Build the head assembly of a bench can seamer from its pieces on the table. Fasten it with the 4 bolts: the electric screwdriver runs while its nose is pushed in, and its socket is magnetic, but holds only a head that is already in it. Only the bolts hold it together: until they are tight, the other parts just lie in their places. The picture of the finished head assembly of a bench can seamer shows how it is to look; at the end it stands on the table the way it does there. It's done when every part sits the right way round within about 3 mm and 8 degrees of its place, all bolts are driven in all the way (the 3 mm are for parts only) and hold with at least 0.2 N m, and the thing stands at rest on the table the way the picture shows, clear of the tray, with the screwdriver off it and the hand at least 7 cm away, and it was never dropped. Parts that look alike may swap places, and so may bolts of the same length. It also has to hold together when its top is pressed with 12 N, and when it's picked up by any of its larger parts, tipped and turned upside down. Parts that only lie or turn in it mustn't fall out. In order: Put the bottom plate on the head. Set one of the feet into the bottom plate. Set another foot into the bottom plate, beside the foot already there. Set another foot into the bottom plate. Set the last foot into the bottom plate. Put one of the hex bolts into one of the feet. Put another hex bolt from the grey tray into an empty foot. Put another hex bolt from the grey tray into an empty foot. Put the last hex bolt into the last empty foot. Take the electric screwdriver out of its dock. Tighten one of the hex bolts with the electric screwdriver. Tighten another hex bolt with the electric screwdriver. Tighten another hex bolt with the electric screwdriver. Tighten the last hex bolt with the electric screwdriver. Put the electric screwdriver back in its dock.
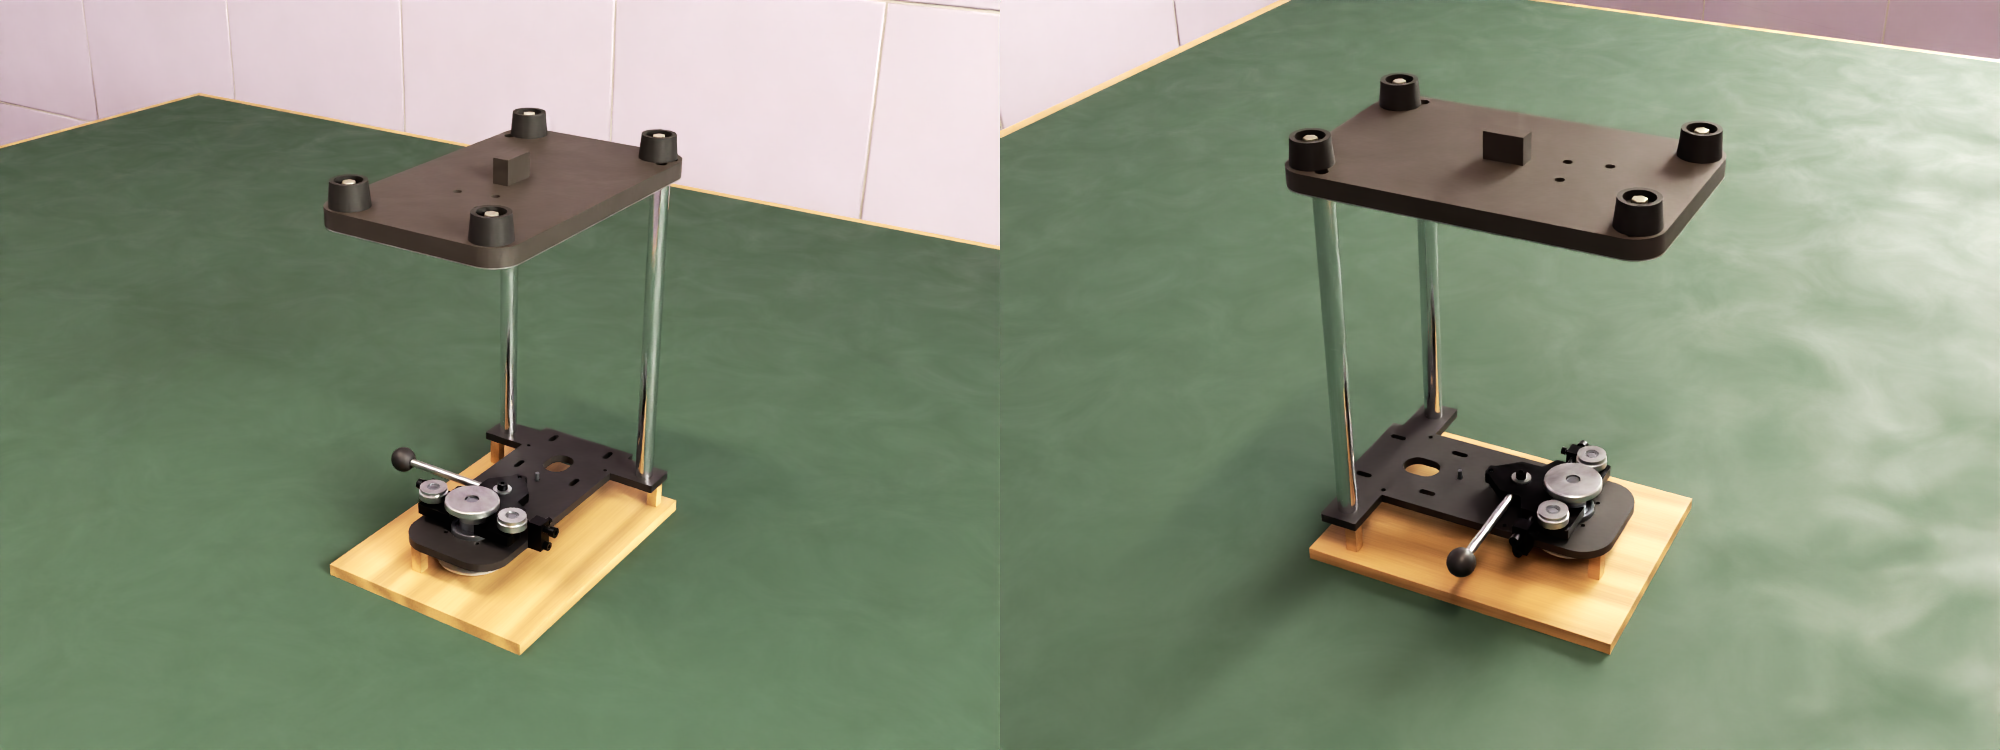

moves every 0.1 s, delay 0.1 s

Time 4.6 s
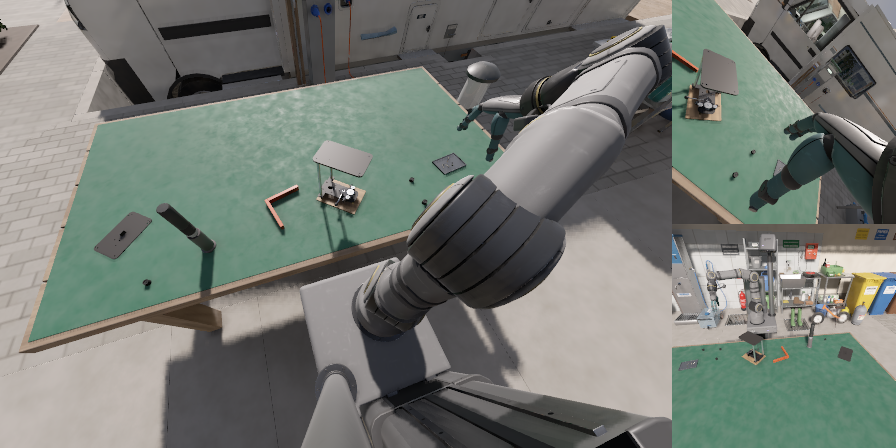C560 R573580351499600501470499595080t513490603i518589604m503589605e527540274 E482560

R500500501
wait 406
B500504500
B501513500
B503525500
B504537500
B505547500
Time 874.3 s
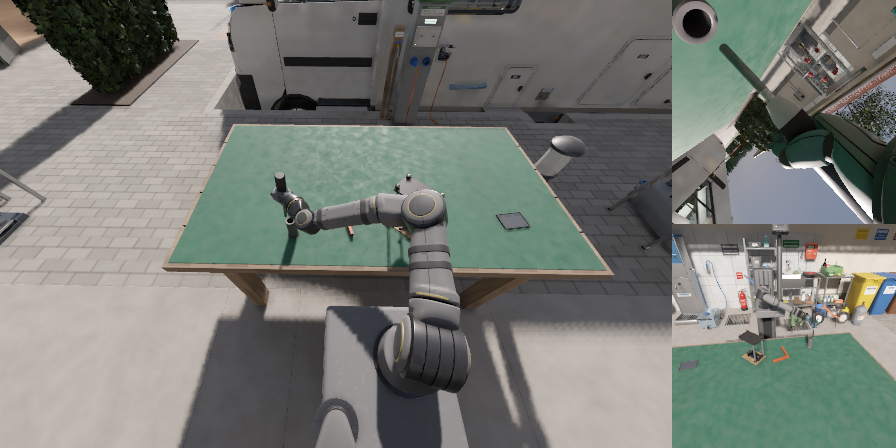C555 R457638392502508600400505502000t530550589i516529562m504529562e550597326 E501555

R510495501499501500500
R518493503e514495497
R527490505499502499500
R538488507499503499500t498513491
R548485508499504499500e534483487
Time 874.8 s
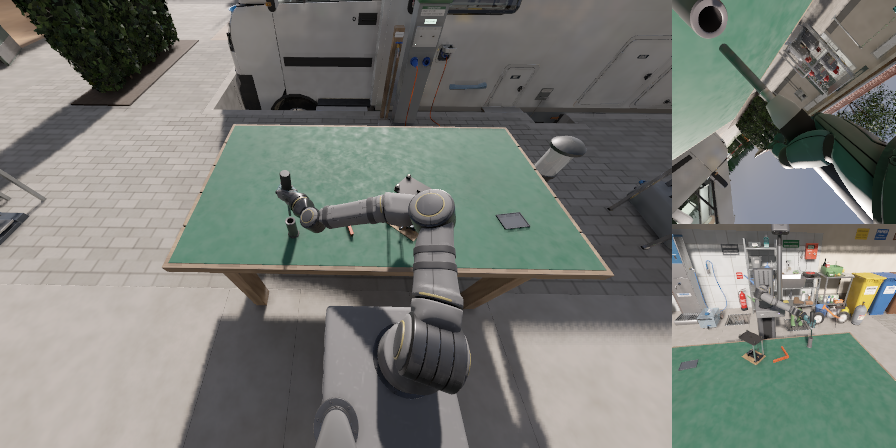C555 R460637392504508600400506504000t529551589i516529562m504529562e552596325 E501555

R557483509498505499500
R563480510498505498500e542479477
R567478512498505498500
R568478512499505498500
R569478512499505498500
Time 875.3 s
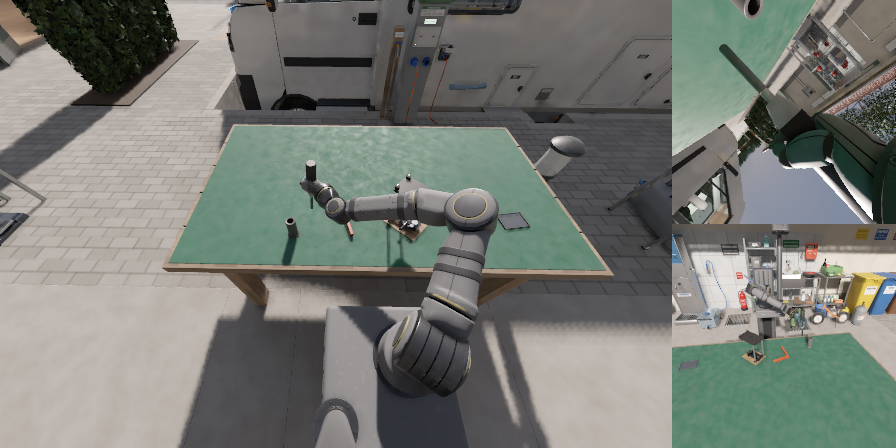C555 R483630396510509599401508509000t529551588i516529562m504529562e566588318 E501555

R570479511498505498500e536481466
R571480511498506498500i502510480m502507478
R570480511498506498500
R570479512499506498500
R570478513499505498500t498512493m501507478e525492466
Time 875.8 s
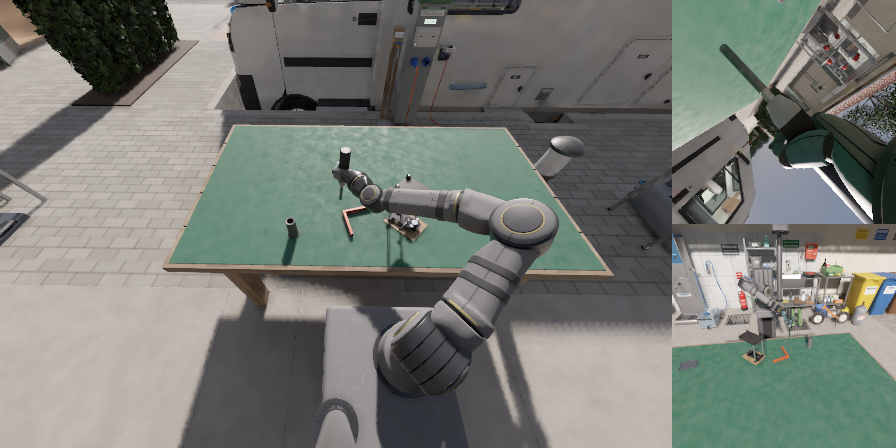C555 R510623401517510598402511516000t529551588i517529562m505529562e580581305 E501555

R570478513498505499500
R571479513498505499500i501510481
R569480512498506499500
R568481511498506498500
R561482510499505498500m500507478
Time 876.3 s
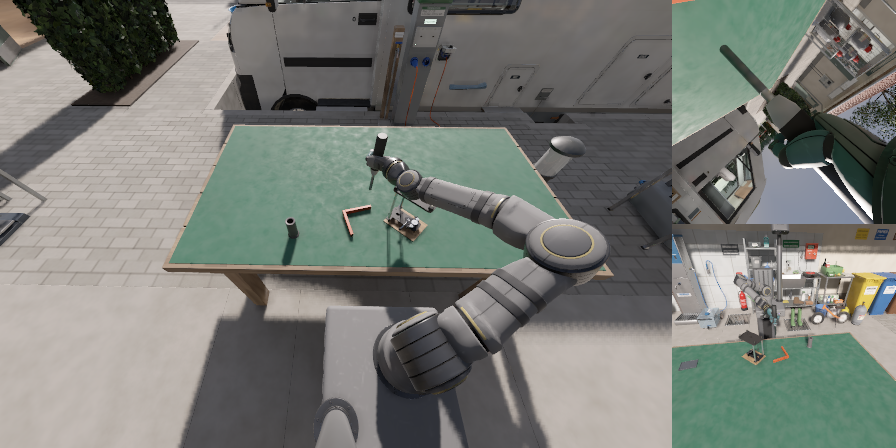C555 R537615406524512596403513523000t529551588i516528562m505529562e589579293 E501555

R554485509499504499500
R544489508499504499500
R534492506
R523496504
R514498503499501500500t499512492m500508480
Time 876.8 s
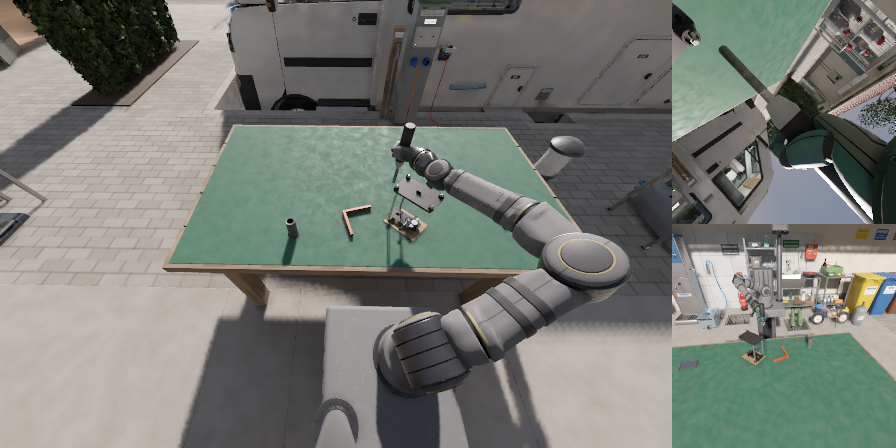C555 R555610409529512595405515527000t529551588i516528562m505527561e593580287 E501555

hold
hold
hold
Rm500509481
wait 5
Rm501509482
Rt499511493
Ri502510482
